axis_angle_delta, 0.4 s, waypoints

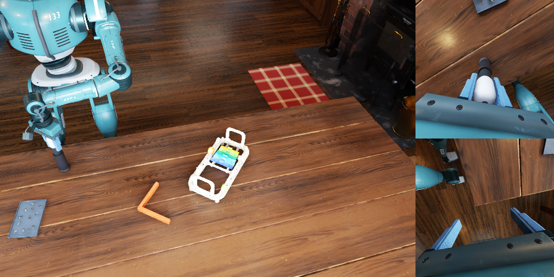R 338 -297 151, 0 0 -100, 100 0 0, 110. L 425 -35 138, 0 0 -100, -69 -73 0, 34. Base. Camera 1391 282 1074, -66 20 -72, 27 96 2

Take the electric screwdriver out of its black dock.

right position: 0.0 0.0 0.0
left position: 0.0 0.1 1.9; rotation: 0.90 -0.43 -0.04 0.2; gripper: 0.0
base: 0.0 0.0 0.0
